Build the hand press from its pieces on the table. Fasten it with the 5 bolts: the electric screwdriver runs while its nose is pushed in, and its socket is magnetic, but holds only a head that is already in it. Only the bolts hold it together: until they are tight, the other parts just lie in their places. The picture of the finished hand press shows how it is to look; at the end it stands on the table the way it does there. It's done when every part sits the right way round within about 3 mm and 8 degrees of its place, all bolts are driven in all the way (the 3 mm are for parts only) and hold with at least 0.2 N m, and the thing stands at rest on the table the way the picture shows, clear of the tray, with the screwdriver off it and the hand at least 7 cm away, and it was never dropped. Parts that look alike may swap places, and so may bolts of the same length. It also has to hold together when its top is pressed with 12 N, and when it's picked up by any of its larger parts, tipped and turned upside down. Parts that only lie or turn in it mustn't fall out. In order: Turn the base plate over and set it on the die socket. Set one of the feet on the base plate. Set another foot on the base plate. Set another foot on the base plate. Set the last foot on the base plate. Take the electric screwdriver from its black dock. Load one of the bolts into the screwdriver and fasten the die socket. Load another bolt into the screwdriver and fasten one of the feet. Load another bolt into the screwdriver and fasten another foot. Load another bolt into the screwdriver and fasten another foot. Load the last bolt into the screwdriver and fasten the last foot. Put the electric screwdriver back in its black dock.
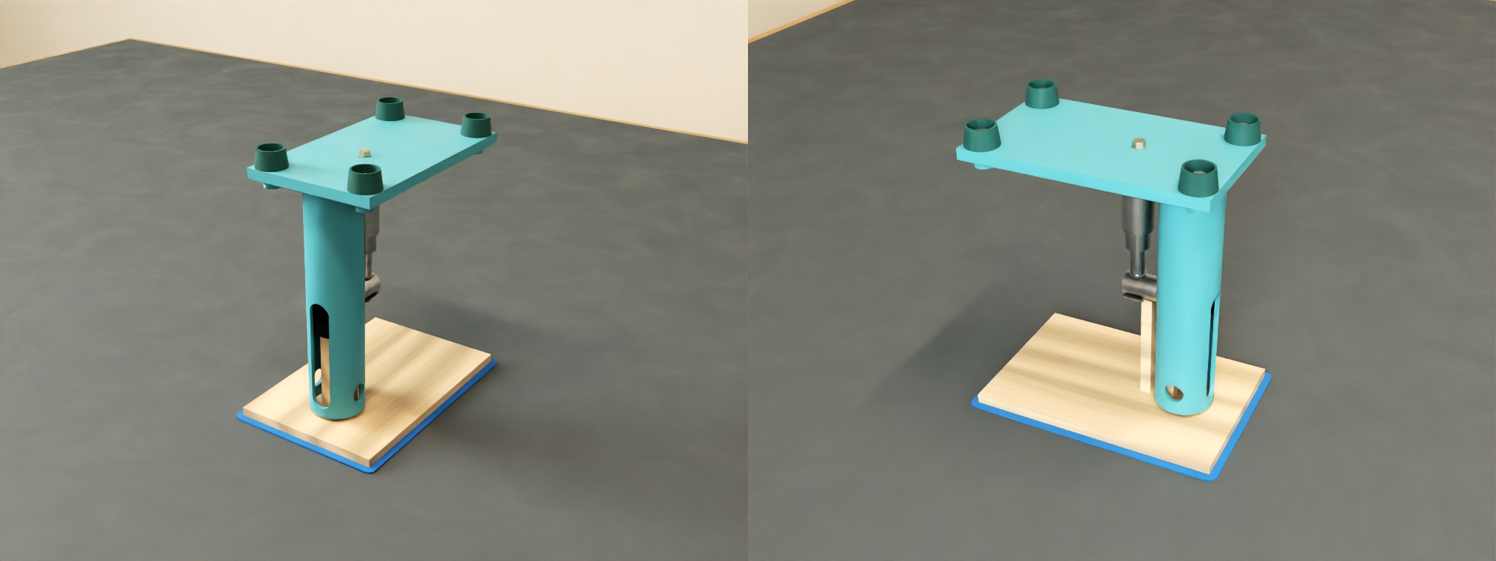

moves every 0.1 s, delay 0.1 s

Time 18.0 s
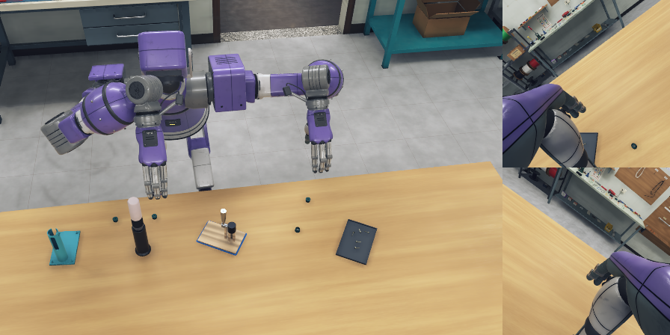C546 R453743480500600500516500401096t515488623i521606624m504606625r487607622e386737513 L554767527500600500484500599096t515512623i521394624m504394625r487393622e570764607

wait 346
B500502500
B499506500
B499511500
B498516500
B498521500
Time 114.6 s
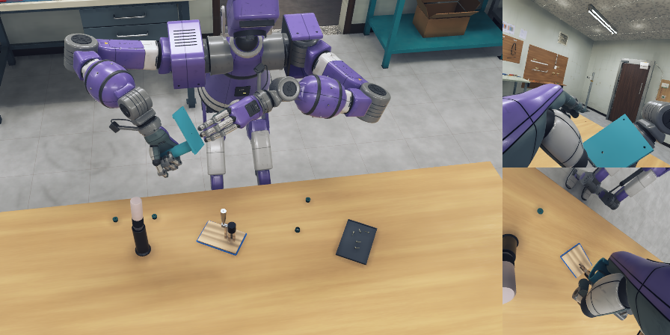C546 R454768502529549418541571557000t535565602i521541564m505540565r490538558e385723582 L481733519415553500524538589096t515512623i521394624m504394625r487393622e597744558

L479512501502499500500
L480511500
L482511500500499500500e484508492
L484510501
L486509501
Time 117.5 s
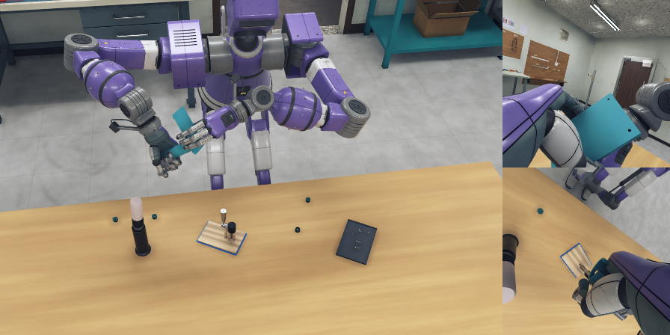C546 R454768502529549418541571557000t535565602i520541564m506540564r490538558e385722582 L466742519415553500523537590063t515494624i521416625m504416625r488416622e583752551

Lm500505500r499500500
Rr500504496 Lm500505500r500499500
Lm500505500
Lm500505500
Lm500505500
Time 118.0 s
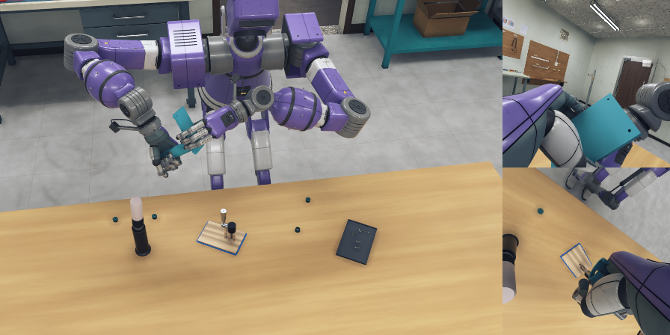C546 R454768502529549418541571557000t535565602i520541564m506540564r490538559e385722582 L466742519415553500523537590061t515495624i521414625m504424625r488416622e583752551

Ri501507494 Lt500486500i500507500m500502499r500502500
Lt502470497i500516499m500506498r500504500
Lt503457491i499523497m500511497r500506500
Rr500503495 Lm500512497r500507499
Lt503459489i499524496m500515496r500507499
R500500500 Lt502461489r500507499
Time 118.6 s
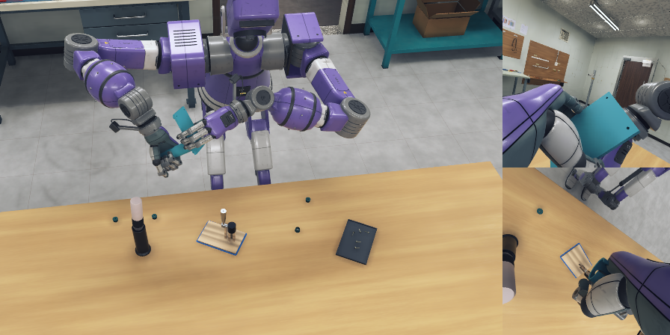C546 R454767502528550418541571557000t535565602i520541564m506540564r490538559e385722581 L466742519415553500523537590051t516488624i520418625m504425625r487418622e582753551

hold
Ri501507494 Lt502461490i500522497r501507500
hold
Rm499508495
L501499501
Lr500507499
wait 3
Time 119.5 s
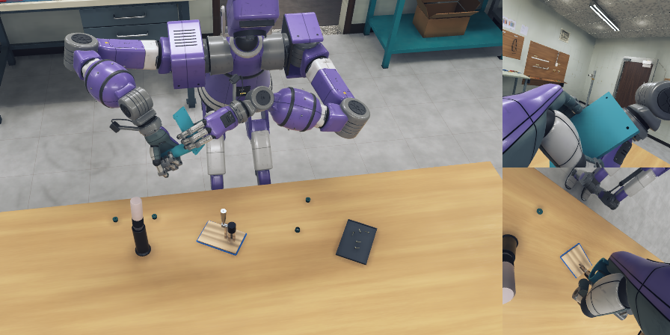C546 R454768502528550418541571557000t535565602i521541564m506540565r490538558e385722581 L465742519415552500523537590050t515488624i520419624m504426624r487420621e582753551

hold
Rm501507494
Lt502461490
hold
hold
Lt501461490
hold
hold
hold
hold
hold
hold
hold
Lm501513497
Rm499507494
hold
hold
hold
hold
hold
Rm500508495
hold
Rr500504496
hold
hold
hold
Rm501507494
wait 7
Rm499508494
hold
Rr499503495
hold
hold
hold
hold
hold
Rr500503495
hold
hold
hold
hold
hold
Rm501508495
Rr500504495
hold
hold
hold
hold
Rm499507494
hold
Lm500513498
hold
hold
hold
Lm501514496
hold
hold
Lm501513497
Rr500504496 Lr500507499
hold
hold
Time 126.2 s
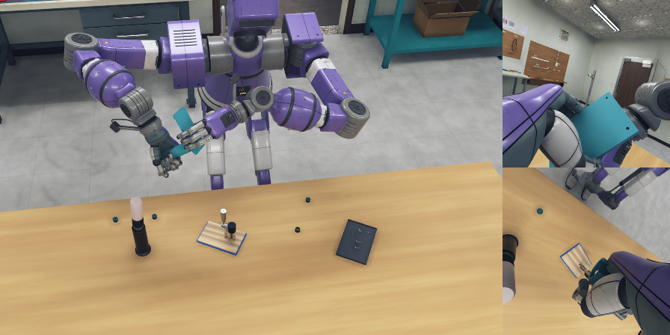C546 R454768502528550418541571557000t535565602i521541564m505540564r490538559e385722581 L465742519415552500523537590050t515487624i520420624m504426625r487420621e582753551

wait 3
Lm500513497
R499500501500499500500i500501500m500501500r499500500
Rt499495506i500495510m500499503r500500501
Rt499475519i500500538m500501522r500495510
Rt491453524i501529557m499528551r499510544
R500500500t485443515i504566548m499560554r497547560
Rt487457505i502562521r495570546 Lr501507499
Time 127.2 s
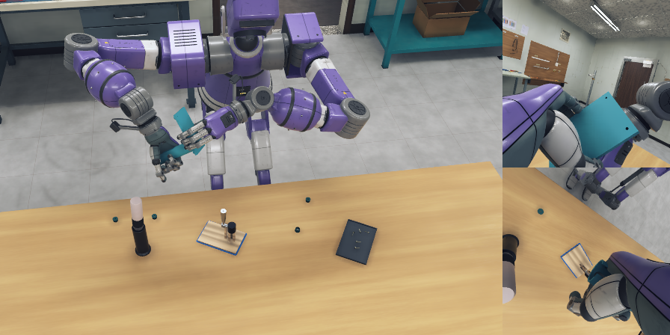C546 R454767502528549418541571557000t533540621i520541604m505541592r490533577e385722582 L466742519415552499522537590050t514487624i520420624m504426625r487420621e582753551

Rt489470497i500530501r499558516 Lt503461490
Rt493483496i498514496m500517499
Ri498511496m500511499r501510498 Lt504461490
Ri498510496
hold
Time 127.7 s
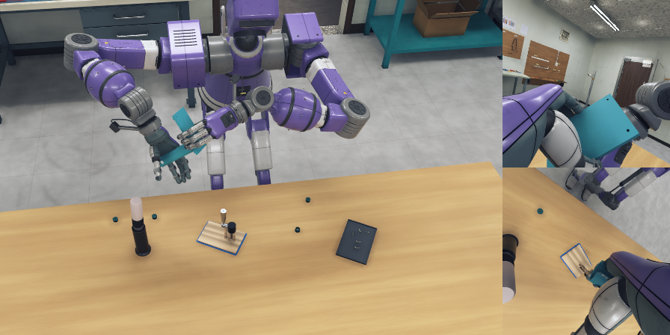C546 R454768502529550418541571557096t516489624i521607624m504604625r488604622e385722581 L466742519415552500523537590050t513487623i520420624m504426625r487421621e582753551

hold
Ri500501500
Ri501500500
Ri501499501
Ri501498501 Lt505461490
Ri501497501
Ri500498501
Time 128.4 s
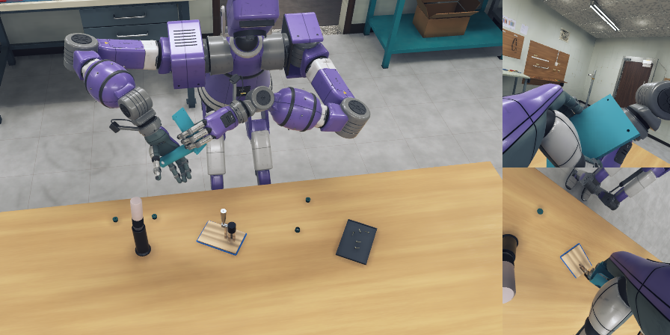C546 R454768502529550418541571557096t515488623i521608623m504606625r487606622e385722581 L466742519415553500523537590050t514487624i520420624m504426625r487422621e582753551

Ri500498501
hold
R499498503i500498501
R497495507
R494490516
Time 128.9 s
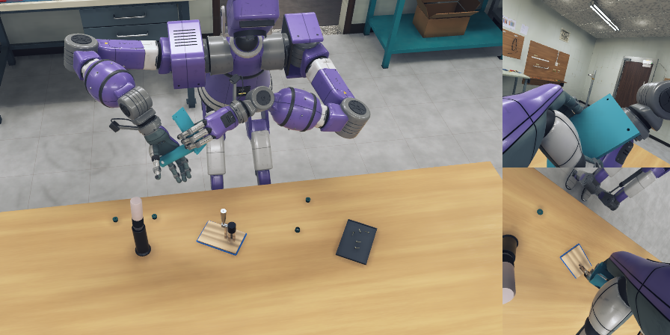C546 R453767503529550418541571557096t515488623i521606624m504606625r487606622e385723582 L466742519415553500523537590050t515487624i520420624m504427625r487422621e582753551

R492485526
R490482532
R487480533 Lr500505499
R480482527i500501500
R473488518
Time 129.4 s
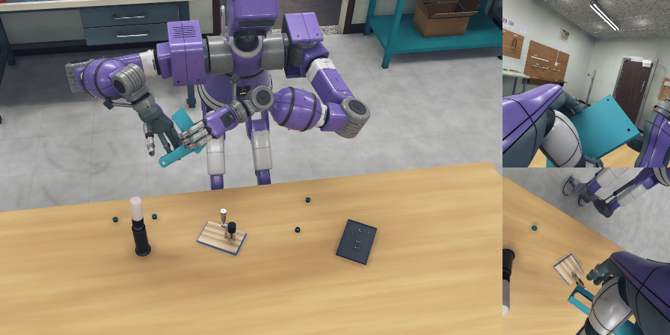C546 R448758517529549418541571557096t515488623i521605624m504606625r487606622e381746587 L466742519415553500523537590049t515487623i520420624m504427625r487423620e582753551

R465493510
R459496503501501500500
R460499500502504500500 Lm501513496
R466501500504508501500e499504507
R475502500506513502500 L502500499500500498500i501522497
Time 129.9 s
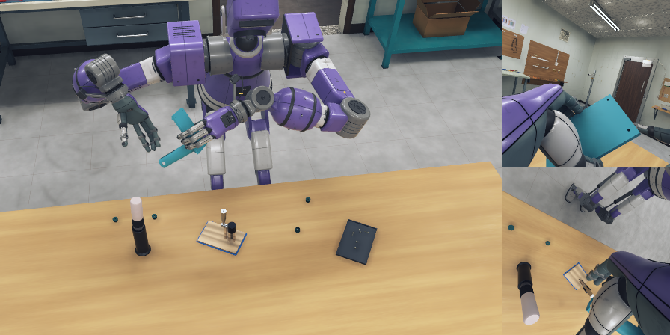C546 R429755521527550418543570557096t515488623i521605625m504606625r487606622e384764588 L466742519415553500523537590049t515487623i520420624m504427624r487423620e582753551

R482501500509518502500 L505502498500500495500
R487501499510522501500 L510507494501499490500m500512497
R489501499509523501500 L514513490501498484500i499521497e508471501
R490502499509523502500 L518516487501498480500
R490502499509524502500 L520518484501498477500
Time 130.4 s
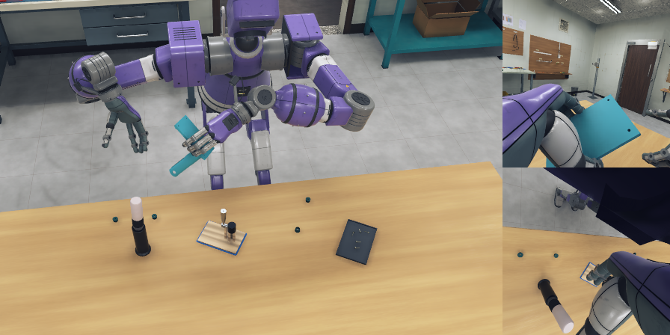C546 R419757520496563423561563549096t515488623i521605625m504606625r487606622e382759589 L470748516426567499527531591049t515487623i521420625m504427624r487423620e585746551

R491504499507524501500 L522519485501499476500
R491505500506524501500 L522519486501499476500
R491507500505523501500 L521520486501498476500
R491507499504524502500 L521520485501498476500m501512497e489477498
R491508499503524501500 L519519486500498477500
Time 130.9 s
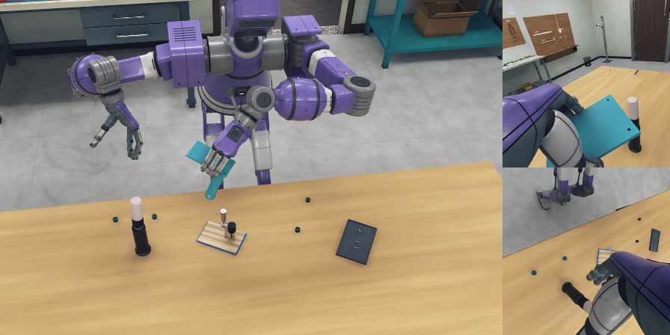C546 R413760521464572441576559525096t515488623i521605625m504606625r487606622e381752589 L483760508462592499535515592049t515487623i520420624m503427624r487424620e584732551

R491508499503524501500 L518517486500499478500t502461490
R491509499502525501500 L514515489501499482500
R490507498500525501500 L510508492500499488500
R490508498499524500500 L505503497500499494500
R490508499498524500500 L502499499
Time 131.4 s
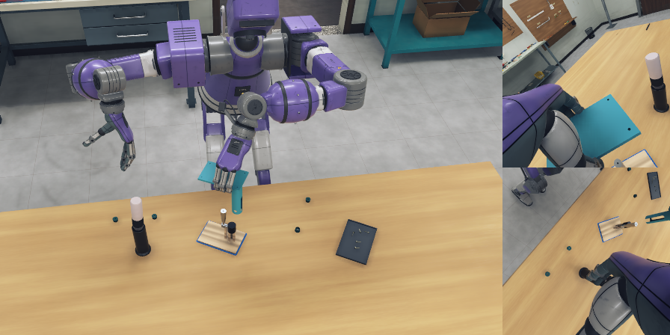C546 R407764521440572466579561490096t515488623i521605625m504606625r487606622e381748589 L492769502492600500536503593049t516487623i521420624m504427624r487424620e577726550

R490509499497525500500 L500499500500500499500
R490509499496524500500 L500498500
R489508499496523500500 Lt501461490
R489508499495524499500
R490509498493524499500
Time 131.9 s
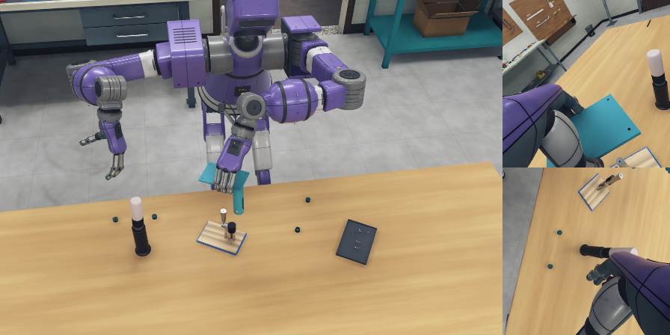C546 R400769521431571492566558453096t515488623i521605625m504606625r487606622e381749589 L492769502493600500536502593049t515487623i521420625m504427624r487424620e576725550

R491510497492523499500
R493511496492523499500
R494512496491522498500
R494513496490522498500
R494512496489522497500
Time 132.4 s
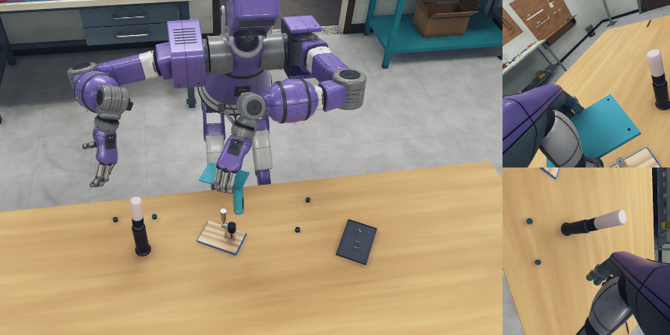C546 R396775520434574511540547421096t515488623i521605625m504606625r487606622e381752590 L492769502493600500536503593049t515487623i521420625m504427624r487424620e576725550

R495512496488521497500e500508504
R495512496488521497500 Le500497501
R495512496488521497500
R495511496487520496500
R496512497486519496500
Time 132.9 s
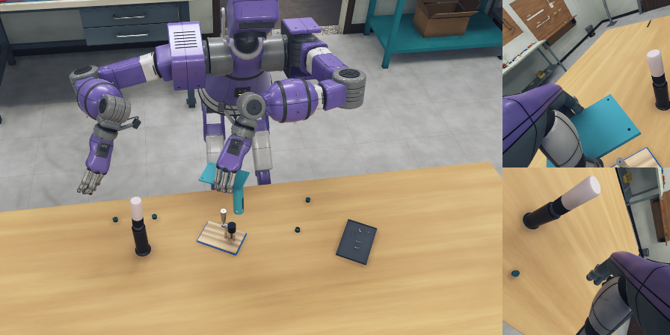C546 R394782517444581519505526404096t515488623i521605625m504606625r487606622e381757591 L492769502493600500536503593049t515487623i521420625m504427624r487424620e576725550

R495512497485520496500
R494512497486519496500
R495511497486517496500
R496509497489513497500 Lt501461490
R497507499492509497500
